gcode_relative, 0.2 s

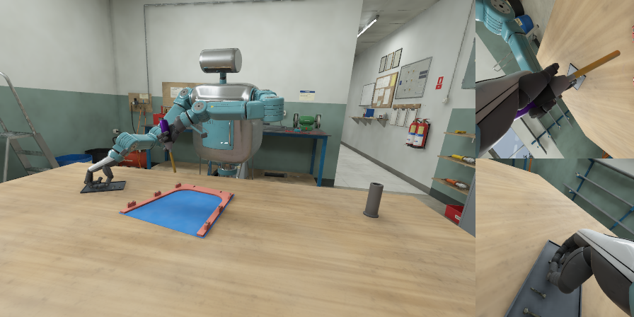R 672 -243 -1, 22 18 -96, 67 -74 2, 0, tips 17 39 106, 19 54 108, 7 44 74. L 565 -35 199, 88 -22 -42, 36 89 29, 0, tips 65 -96 79, 21 -30 76, 5 -27 63. Base. Camera 1187 598 353, -89 -40 -24, -42 91 4

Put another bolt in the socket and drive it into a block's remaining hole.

T1 G91 G1 X0.0 Y0.1 Z-0.9
T1 M100 (thumb) 0.0 1.6 0.1
T1 M100 (index) 0.0 -2.7 0.2
T2 G91 G1 X0.0 Y0.0 Z0.0 A0.0 B0.0 C0.0 S0.5
